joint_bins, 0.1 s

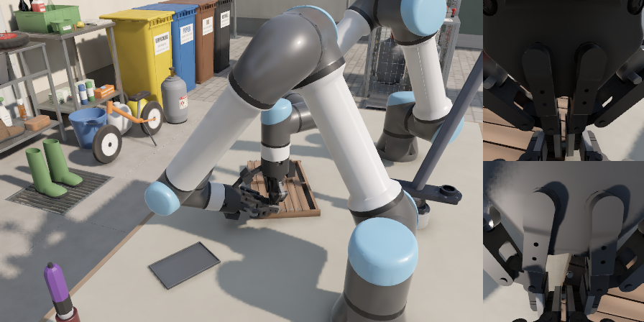R joints 49 29 100 128 90 9, 357 130 813, -1 0 -100, 65 -76 0, 4. L joints 1 30 113 78 54 15, 368 139 808, -74 -57 -35, -61 79 0, 30. Camera 72 1046 1454, 34 -82 -47, -93 -38 -2

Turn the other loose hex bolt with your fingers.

128 128 128 128 128 124 0 128 128 128 128 128 128 0
